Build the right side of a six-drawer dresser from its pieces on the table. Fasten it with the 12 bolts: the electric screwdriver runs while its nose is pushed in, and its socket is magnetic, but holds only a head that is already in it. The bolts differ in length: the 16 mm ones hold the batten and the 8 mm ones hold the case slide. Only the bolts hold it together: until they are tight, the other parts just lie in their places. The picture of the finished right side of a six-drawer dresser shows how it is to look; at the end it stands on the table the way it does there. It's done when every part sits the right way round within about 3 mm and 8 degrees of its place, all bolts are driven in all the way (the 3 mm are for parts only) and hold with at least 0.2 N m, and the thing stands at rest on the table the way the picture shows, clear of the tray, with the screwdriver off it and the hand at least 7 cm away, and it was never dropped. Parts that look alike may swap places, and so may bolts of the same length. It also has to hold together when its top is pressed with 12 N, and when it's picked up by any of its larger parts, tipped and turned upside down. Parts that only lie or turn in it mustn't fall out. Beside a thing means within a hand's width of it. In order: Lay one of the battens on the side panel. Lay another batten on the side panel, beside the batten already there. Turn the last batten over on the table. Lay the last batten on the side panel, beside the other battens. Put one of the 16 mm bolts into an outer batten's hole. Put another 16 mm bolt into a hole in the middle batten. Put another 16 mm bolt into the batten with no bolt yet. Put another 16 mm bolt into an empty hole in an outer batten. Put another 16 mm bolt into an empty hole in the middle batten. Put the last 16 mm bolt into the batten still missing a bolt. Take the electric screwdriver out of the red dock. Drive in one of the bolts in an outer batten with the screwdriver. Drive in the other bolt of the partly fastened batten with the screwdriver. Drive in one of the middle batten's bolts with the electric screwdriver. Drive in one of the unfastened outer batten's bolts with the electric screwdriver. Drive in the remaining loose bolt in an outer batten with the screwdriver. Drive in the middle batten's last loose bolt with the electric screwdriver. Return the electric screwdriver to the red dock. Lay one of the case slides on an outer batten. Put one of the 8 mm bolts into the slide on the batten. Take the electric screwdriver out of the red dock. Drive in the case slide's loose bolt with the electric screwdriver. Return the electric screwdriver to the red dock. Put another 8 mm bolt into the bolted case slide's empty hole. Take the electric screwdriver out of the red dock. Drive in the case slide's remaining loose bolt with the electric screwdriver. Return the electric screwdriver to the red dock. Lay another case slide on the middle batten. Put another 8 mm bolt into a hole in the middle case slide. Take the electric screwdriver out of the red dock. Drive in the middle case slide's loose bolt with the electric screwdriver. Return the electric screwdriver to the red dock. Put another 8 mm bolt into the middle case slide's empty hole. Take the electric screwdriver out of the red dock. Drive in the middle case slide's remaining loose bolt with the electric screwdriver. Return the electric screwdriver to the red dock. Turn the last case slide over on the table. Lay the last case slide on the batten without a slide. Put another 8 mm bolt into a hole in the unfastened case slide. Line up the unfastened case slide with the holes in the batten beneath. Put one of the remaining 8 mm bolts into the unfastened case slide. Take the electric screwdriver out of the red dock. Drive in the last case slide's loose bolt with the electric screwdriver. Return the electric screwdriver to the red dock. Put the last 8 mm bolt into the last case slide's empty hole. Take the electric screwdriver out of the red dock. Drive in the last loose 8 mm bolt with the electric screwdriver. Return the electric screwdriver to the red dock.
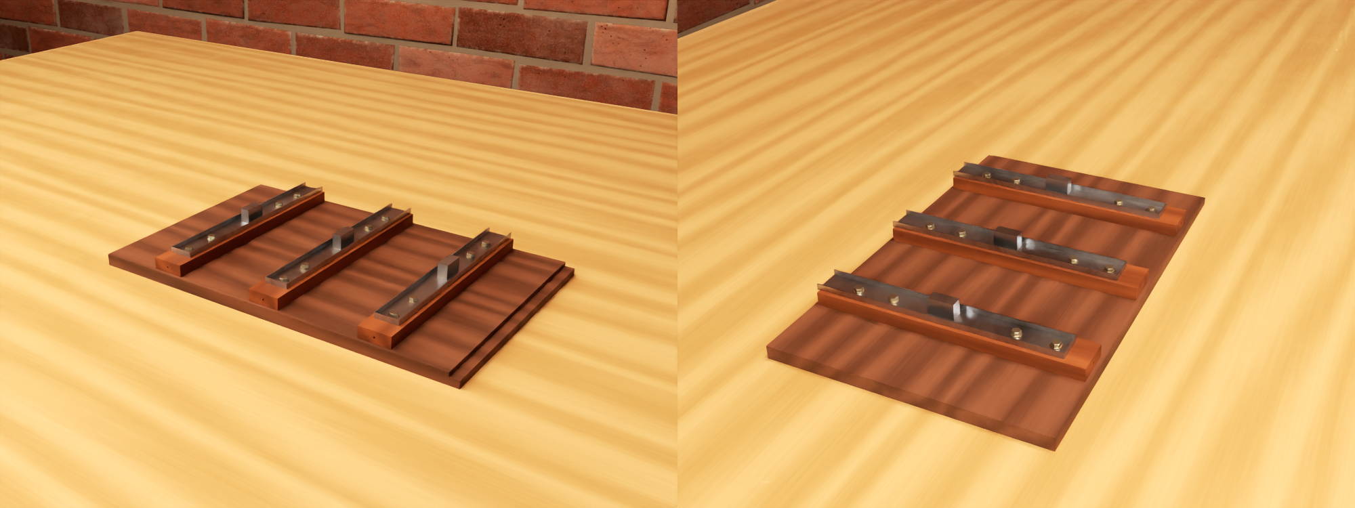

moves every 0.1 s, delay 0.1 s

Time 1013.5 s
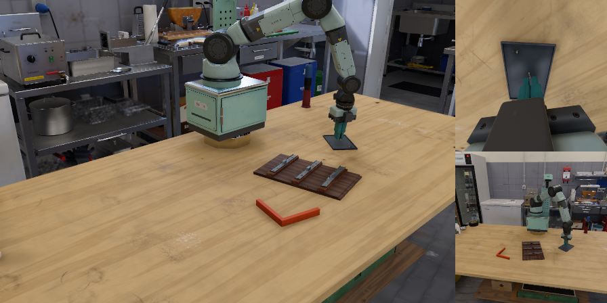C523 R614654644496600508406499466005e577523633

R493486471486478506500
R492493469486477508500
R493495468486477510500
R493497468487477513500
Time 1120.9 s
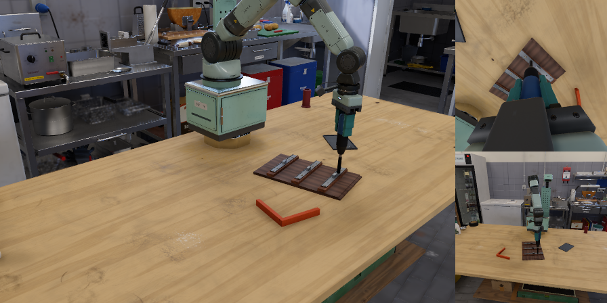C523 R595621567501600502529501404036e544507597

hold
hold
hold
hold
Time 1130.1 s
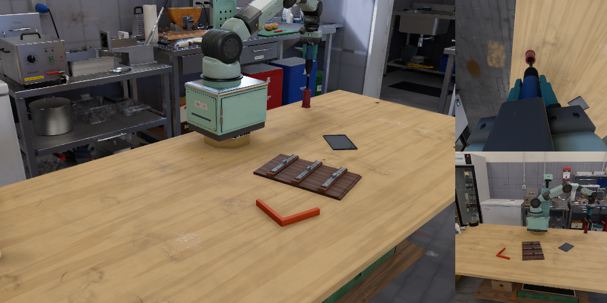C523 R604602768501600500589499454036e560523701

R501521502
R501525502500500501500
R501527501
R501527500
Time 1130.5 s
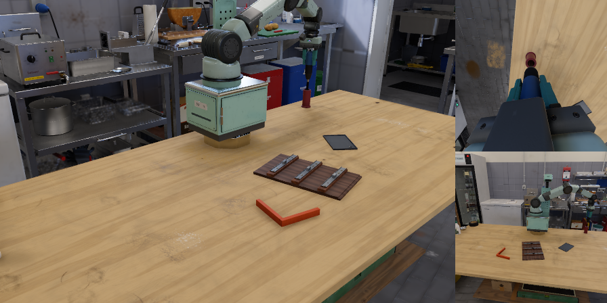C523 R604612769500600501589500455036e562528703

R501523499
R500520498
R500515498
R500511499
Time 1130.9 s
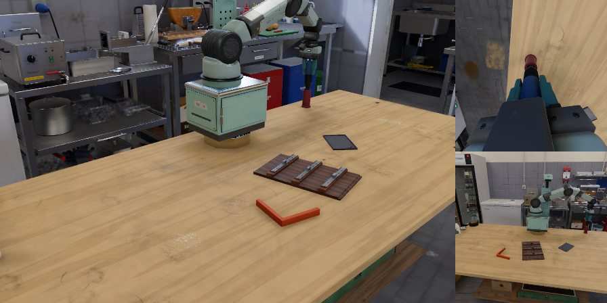C523 R604622768500600501589500455036e563532704

R500505500
hold
R501499500
hold
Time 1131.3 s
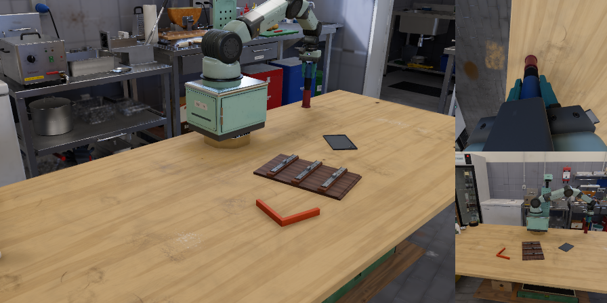C523 R604624768500600501589501455036e564533704

hold
R501500500500500499520
hold
hold
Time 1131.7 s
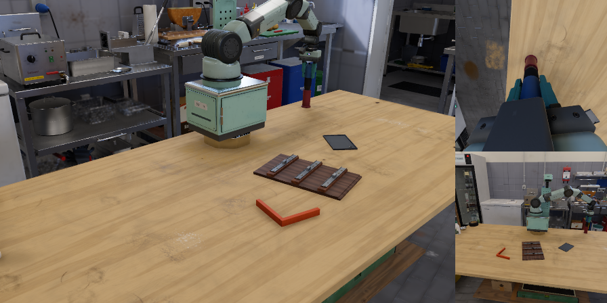C523 R604624768500600501589501455039e564533704

hold
R499501500
hold
hold
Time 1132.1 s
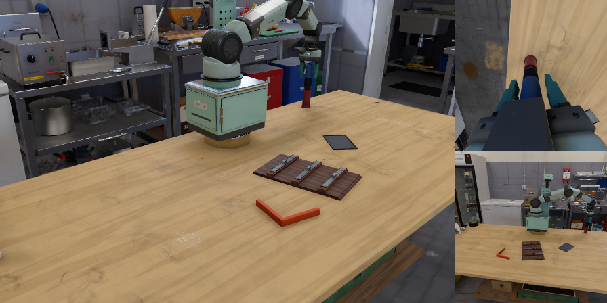C523 R604624768500600501589500455056e564533704

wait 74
R500496500
R499487499
R499475499
R500461500
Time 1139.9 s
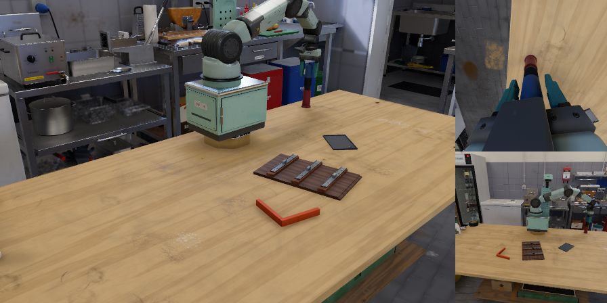C523 R604621768500600501589500455056e563530703

R502454494499500499460
R507459478498499498460
R512471463496498498460
R512484453495498498460
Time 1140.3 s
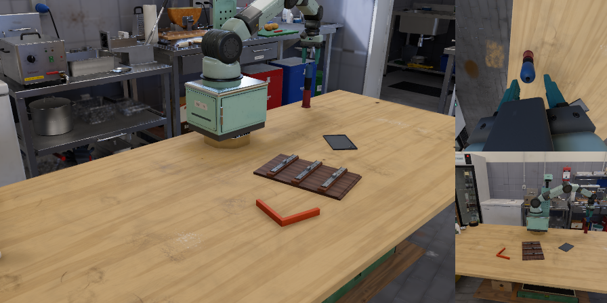C523 R606603761502600499590497456037e560518696

R510493449495498497470
R511498446494498497500
R510500447493498497500
R511500447493498498500
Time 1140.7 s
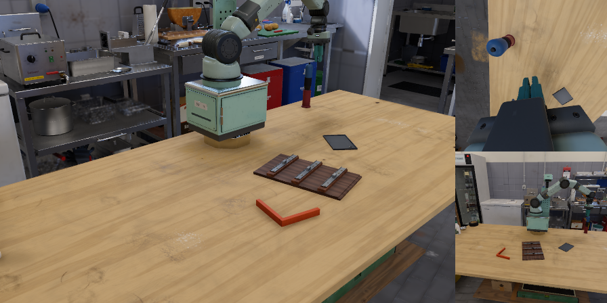C523 R611600740507599491591490459000e559508686

R510500446493498498500
R509502446492497499500
R506503447491497500500
R506503446491498500500
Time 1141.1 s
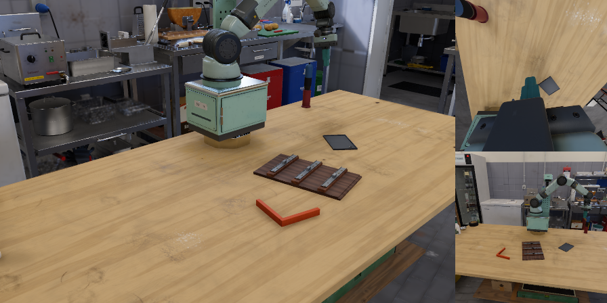C523 R615601716510598480592484464000e558503677

R505504446491498500500
R505506446491498501500
R505508445490498503500
R505508446490498504500
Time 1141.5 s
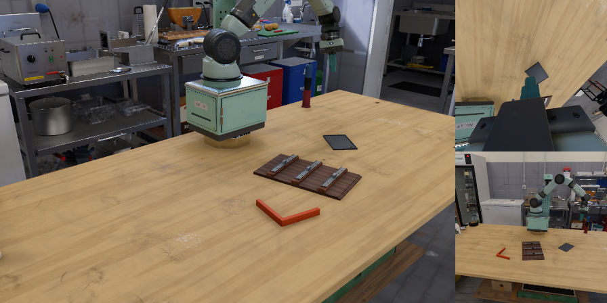C523 R617603692510594468593480469000e558501671

R505510445491498504500
R503513446491499505500
R502517447491499505500
R503520449491499506500
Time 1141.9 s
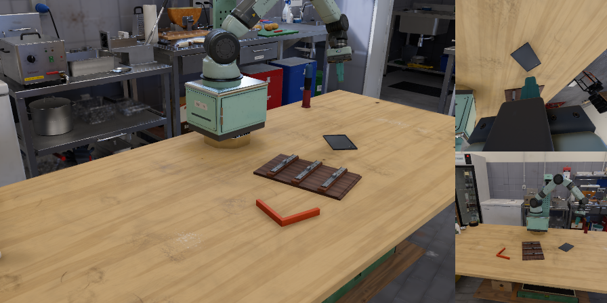C523 R619608669504589455595483474000e562503665

R504523451491499507500
R504527452492499507500
R503530455493499507500
R502533460494499507500
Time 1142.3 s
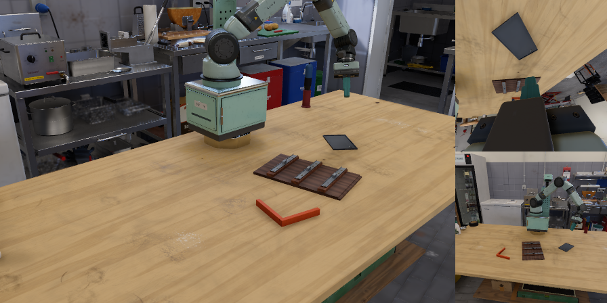C523 R621619647496583444597490478000e571512661

R503536466495500506500
R503540472496500505500
R503542479497500504500
R502540486498500503500
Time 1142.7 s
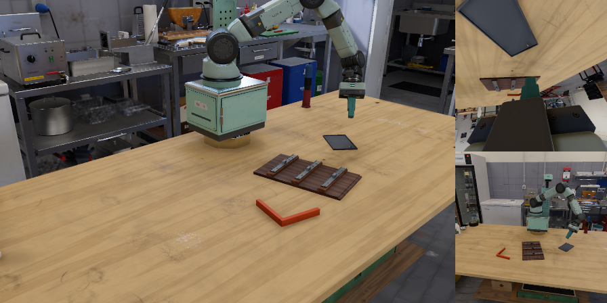C523 R622635633488578439598497478000e580527658

R500537490498500502500
R500528494
R500519497
R500513498
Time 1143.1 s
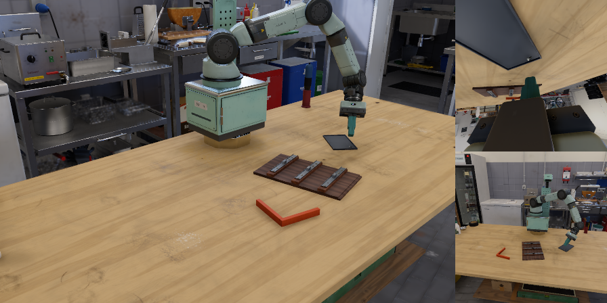C523 R622650629486576437598500478000e585538659

R500510499
R501510500
R501508500
R500504500
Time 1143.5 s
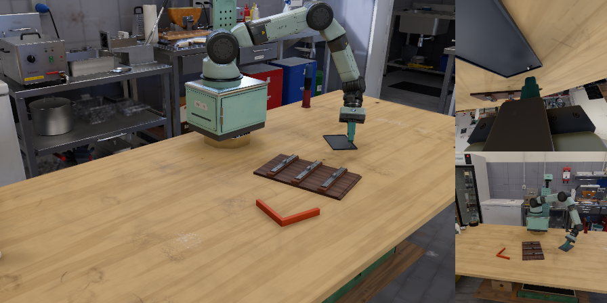C523 R622654629486577437598499478000e586541659

hold
hold
hold
R500500500500500501500
hold
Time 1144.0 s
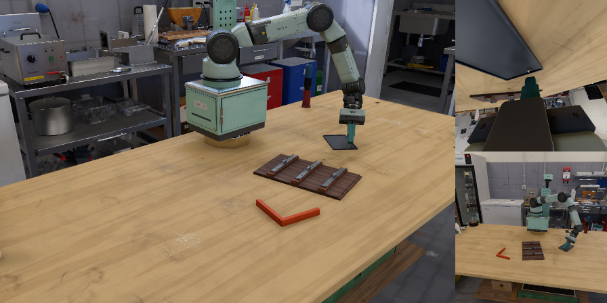C523 R622655629486577437598500478000e586542659

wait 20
R500501500
R500504499
R499506498
R499506498
